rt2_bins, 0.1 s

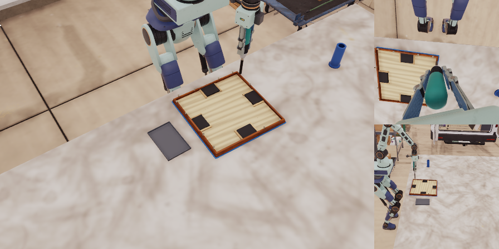R 387 8 166, -1 0 -100, -34 94 0, 35. Base. Camera 1214 -796 1099, -53 34 -78, 56 83 -1

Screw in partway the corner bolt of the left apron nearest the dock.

0 128 128 128 128 128 128 255 128 128 128
